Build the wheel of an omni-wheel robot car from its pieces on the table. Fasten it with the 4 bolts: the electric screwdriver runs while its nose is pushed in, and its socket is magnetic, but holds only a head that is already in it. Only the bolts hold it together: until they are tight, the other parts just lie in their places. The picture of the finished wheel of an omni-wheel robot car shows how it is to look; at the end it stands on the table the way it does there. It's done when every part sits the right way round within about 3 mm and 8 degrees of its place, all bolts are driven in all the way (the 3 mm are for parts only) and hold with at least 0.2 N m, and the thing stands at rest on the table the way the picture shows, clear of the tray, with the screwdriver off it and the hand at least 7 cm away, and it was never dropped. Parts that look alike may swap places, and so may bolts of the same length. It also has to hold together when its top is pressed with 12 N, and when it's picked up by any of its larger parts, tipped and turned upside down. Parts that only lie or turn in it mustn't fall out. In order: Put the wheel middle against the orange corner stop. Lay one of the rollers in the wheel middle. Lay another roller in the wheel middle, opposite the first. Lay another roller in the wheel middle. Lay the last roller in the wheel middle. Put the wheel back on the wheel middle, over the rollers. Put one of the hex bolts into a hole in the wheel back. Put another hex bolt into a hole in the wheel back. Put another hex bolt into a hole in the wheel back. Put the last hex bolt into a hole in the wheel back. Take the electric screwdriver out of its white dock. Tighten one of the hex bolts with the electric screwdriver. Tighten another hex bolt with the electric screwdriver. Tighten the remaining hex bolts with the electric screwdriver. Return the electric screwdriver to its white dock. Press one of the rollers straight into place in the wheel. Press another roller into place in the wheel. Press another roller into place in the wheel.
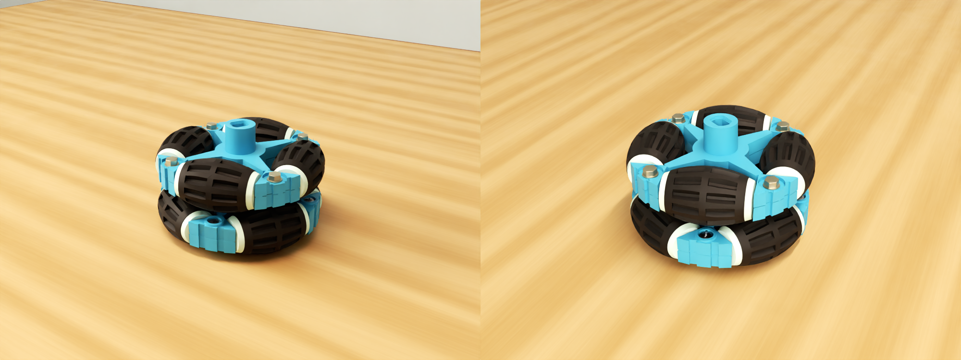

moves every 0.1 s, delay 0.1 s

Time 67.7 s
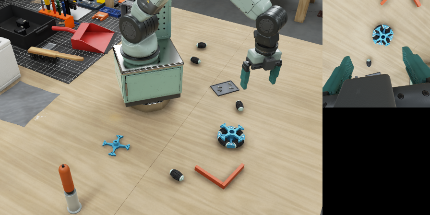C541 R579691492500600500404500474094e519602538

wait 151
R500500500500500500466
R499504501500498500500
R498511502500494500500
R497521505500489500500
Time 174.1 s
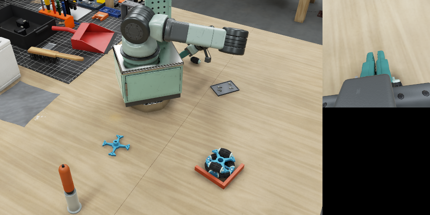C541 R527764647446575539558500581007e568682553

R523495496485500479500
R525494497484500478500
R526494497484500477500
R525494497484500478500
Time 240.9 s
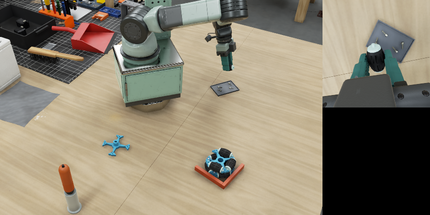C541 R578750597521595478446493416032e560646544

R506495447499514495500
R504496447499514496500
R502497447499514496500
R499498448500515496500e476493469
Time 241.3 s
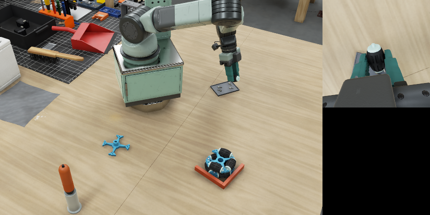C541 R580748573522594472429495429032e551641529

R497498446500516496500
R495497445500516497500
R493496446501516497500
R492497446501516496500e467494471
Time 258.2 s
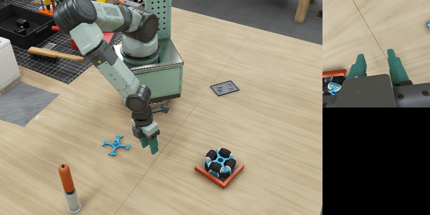C541 R486754478513599494434513574042e433632505

R455503528503506505500
R458504528503506505500
R463505527503505505500
R466505527503505504500
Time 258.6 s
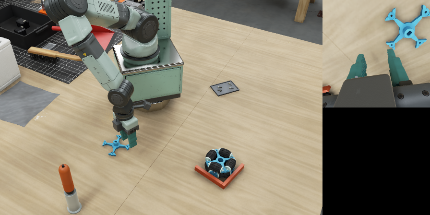C541 R469755488507600497440506580042e426628513

R474503522502504503500
R483501515501503502500
R490501508
R496501503500500501500
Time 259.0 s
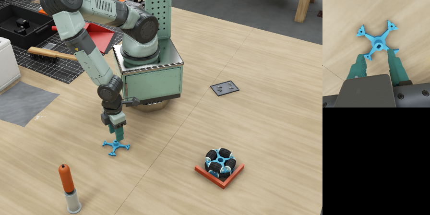C541 R456757498501600500445501583042e422626519

hold
hold
hold
hold
hold
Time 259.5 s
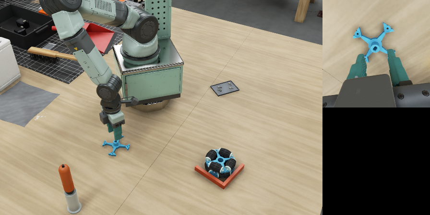C541 R454757500500600500445500584042e422626519

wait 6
R500505499500501500500
R500512498
R500519498
R500522499500501500500
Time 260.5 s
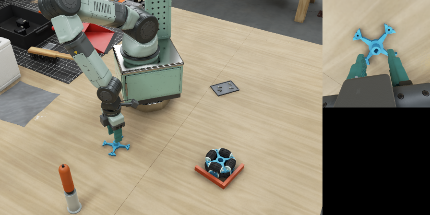C541 R454760499500600500446500584042e420629518

R500520499
R500516499500500500468
R500509500
hold
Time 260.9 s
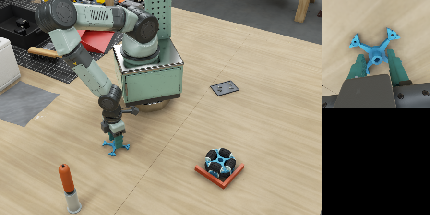C541 R454768499500600500446500584040e417638514

hold
hold
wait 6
Re494504504
hold
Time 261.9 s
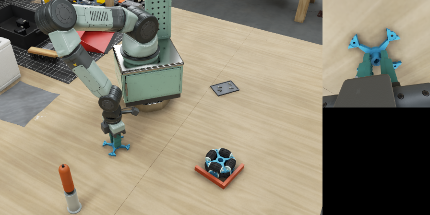C541 R454769499500600500446500584019e416639514

hold
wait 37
R500499500
R500493500
R502485499500499500500
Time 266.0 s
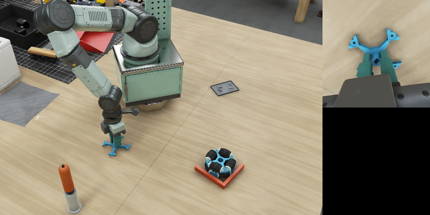C541 R454769499500600500446500584019e415640515

R510477495500494500500
R521474490500488500500
R533480483500482500500
R542489477500477500500
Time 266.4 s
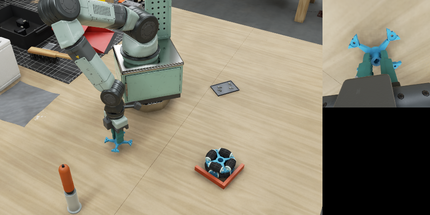C541 R457762497500600500442500581019e422631515

R546494473500474500500
R547494473500473500500
R548494477500473500500
R548494482499472500500e525508480
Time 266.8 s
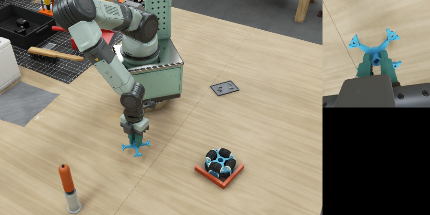C541 R477756486500600500415500552019e436630504

R549494487499471500500
R548494492500471500500
R548493496500471500500
R550492499500470499500e527508486
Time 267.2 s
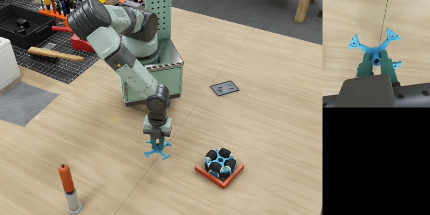C541 R498754480499600500401500513019e448633496

R550492499500471500500
R551491496500470500500
R550492493500470500500e530514487
R550493490500470500500
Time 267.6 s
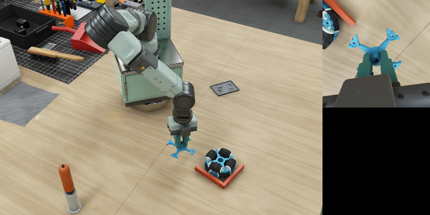C541 R519750479500600500405500469019e460636490

R550493488500471500500
R550493487500471500500e531518490
R545498486500473500500
R540505486500476500500
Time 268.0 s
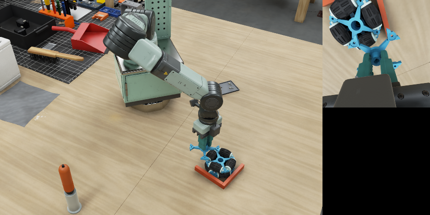C541 R540747474499600500427500432019e473643485

R525511490499484500500
R510514497
R502511500500499499500
hold
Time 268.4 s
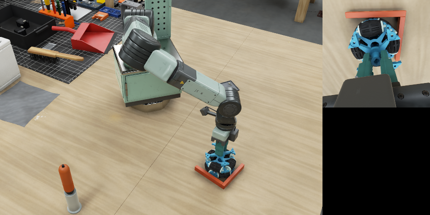C541 R552751471499600499445499416019e483651483

R500500500500500500500
hold
hold
hold
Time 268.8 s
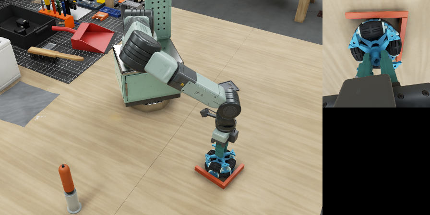C541 R552752471500600500445500416019e483651482

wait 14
R501502499
R502505499
R503508499
R502507500
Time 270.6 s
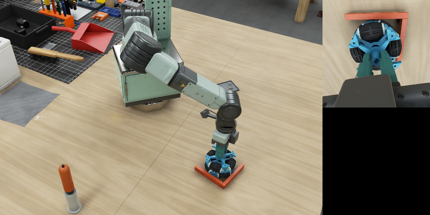C541 R552753470500600500445499416019e483652482

R500506500
R499506500
R500506500
R500505500
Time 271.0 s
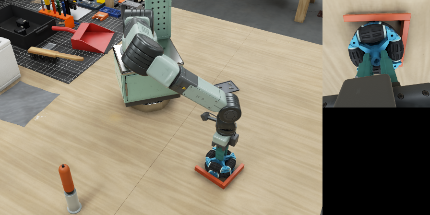C541 R553756470500600500445500416019e484654482

R500504500
hold
R500501500
R500501500500499500500
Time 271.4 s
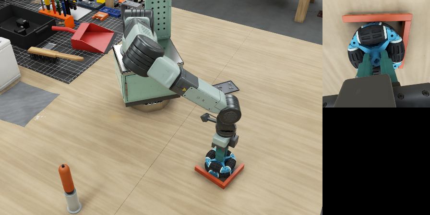C541 R553757470499600500445499416019e485655482

hold
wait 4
Re533464516
hold
hold
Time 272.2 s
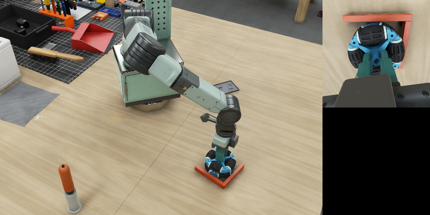C541 R553757470500600500446500416019e490649484

hold
R500501500500500501515
R500501500500500500508
hold
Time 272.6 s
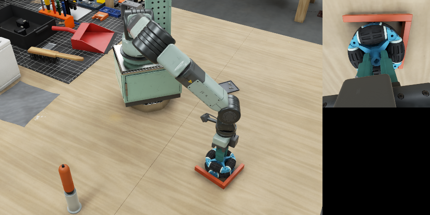C541 R553757470499600500446499416019e493645486

hold
hold
hold
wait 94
R500497500
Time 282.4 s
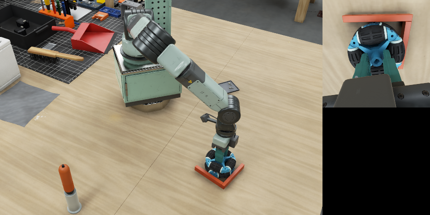C541 R553758470499600500446499416027e493645486

R500489500
R502482503500499500540
R505480515500497500540
R506485529500494501540
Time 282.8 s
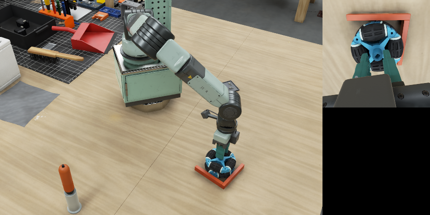C541 R553752471500600500447499415027e492643487

R507493542500490501540e509486509
R507501550500488500540
R508505552500488500531
R510505552500488500500e523493510
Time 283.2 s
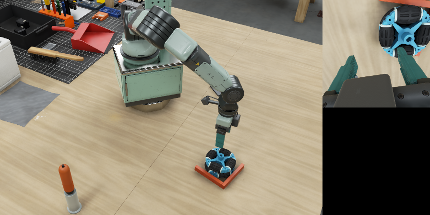C541 R556750490499600499460499408084e496636490

R511505551501488500500
R511505550501488500500
R510505549500489500500e527499511
R509505548500489500500
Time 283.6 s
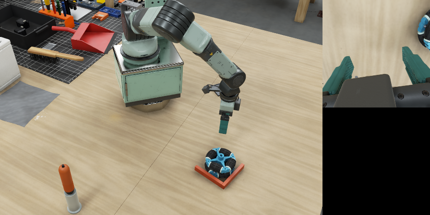C541 R561753512499600499477499403093e507634495

R509504551501488500500
R508502552500488500500
R506502554500488500500e530501518
R505503553501488500500
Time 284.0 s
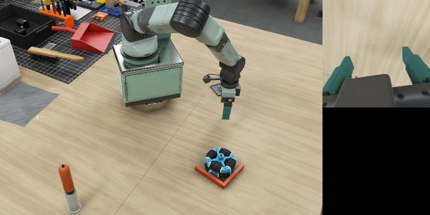C541 R564754531499600499492499400093e520633502

R506503552501488500500
R507502551500488500500
R508502553500488500500e532508525
R509502552500488500500
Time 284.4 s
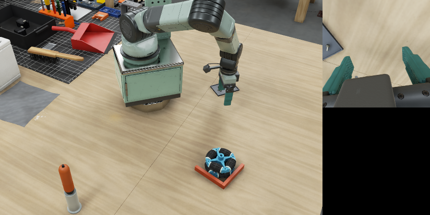C541 R567755556500600499512499401093e534635511

R510503551500488500500
R510504550501488500500
R509505546501490500500e525514527
R507505538500491500500
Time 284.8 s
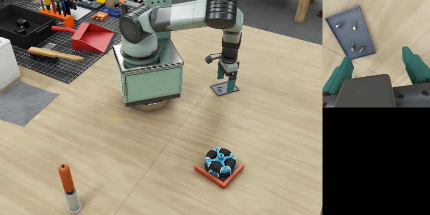C541 R571757578500600499529500404093e547640523

R506504528500493499500
R504502516500496499500
R502501508
hold
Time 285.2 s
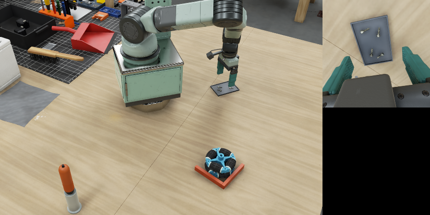C541 R574758588500600499537499407093e554644532

hold
hold
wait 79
R500499500499500499460
R502498501497501496460
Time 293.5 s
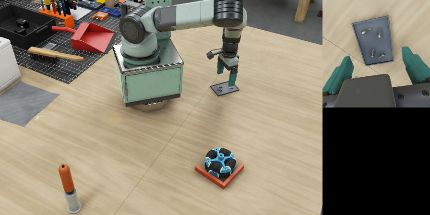C541 R574758588501600499537499407093e554644532

R504495501493503492460
R506491501489506488460
R508488502488508483460e506487532
R508490503490509479465
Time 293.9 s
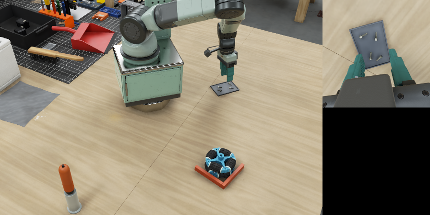C541 R576755589514598487530483406040e556639540

R504497503497510477500
R497506503507509477500
R489512502514507481500
R483516500518504486500
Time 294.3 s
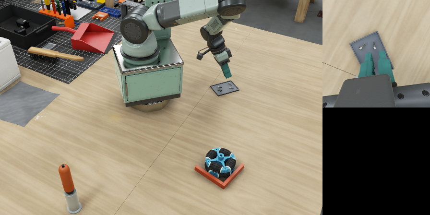C541 R576755590542589484510478403013e559640547

R483515499518502489500
R487511499514501493500
R493506501508501496500
R497503500
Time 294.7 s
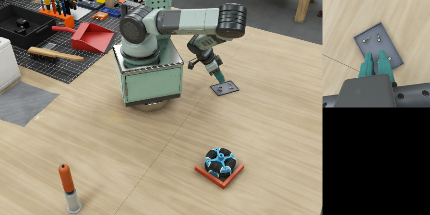C541 R570761590554584502505499400013e559654534

hold
hold
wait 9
R500502500
R502506500
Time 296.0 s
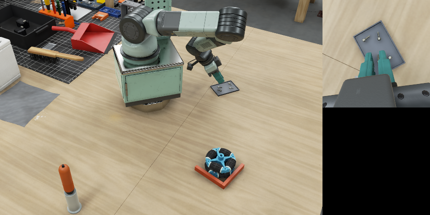C541 R570761590554584502505500400013e559657532

R505511500
R506514500
R504515501501499500500
R500513500
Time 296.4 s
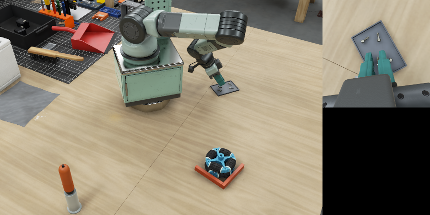C541 R571765590554584502505500400013e560661532

R498509499500500500500
R496505500
R495502500
R496500500
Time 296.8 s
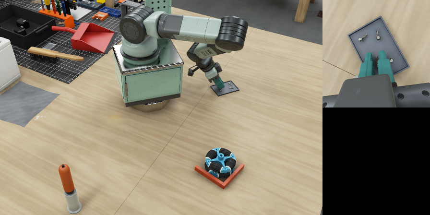C541 R571769590554584503505500400013e560666531

hold
hold
R500500500500500500495
hold
hold
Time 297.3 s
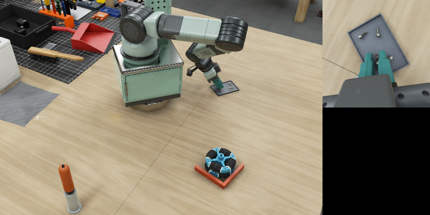C541 R570769590554584503505500400013e560666531

hold
hold
R500500500500500500497
hold
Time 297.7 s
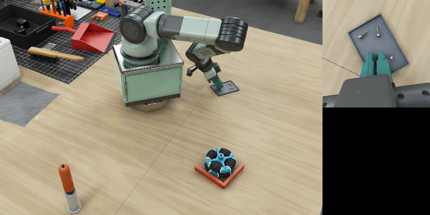C541 R570769590554584503505500400008e560666531

hold
hold
Re481543459
hold
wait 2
